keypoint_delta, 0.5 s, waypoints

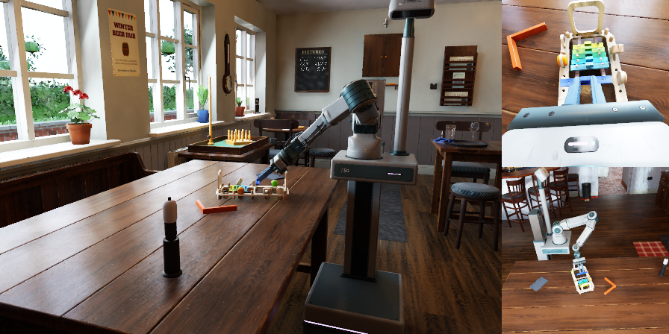R 42 360 1588, -75 66 4, 4 -1 100, 17. Base. Camera 444, 0 19 98, 100 0 0

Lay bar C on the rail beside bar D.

R477520509501500505501500496 B500500500
